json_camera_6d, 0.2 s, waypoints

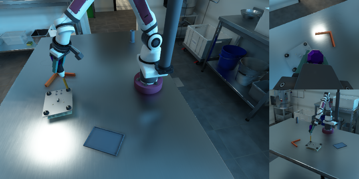R -369 -104 706, -47 51 72, 35 -64 69, 33. Camera 588, 0 -73 -68
{"arm": {"position": [-0.369, -0.104, 0.706], "rotation": [-0.806, -0.580, -0.120, 0.355, -0.635, 0.686], "gripper": 0.033}}

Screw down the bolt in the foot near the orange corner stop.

{"arm": {"position": [-0.368, -0.101, 0.708], "rotation": [-0.806, -0.580, -0.118, 0.356, -0.635, 0.686], "gripper": 0.023}}
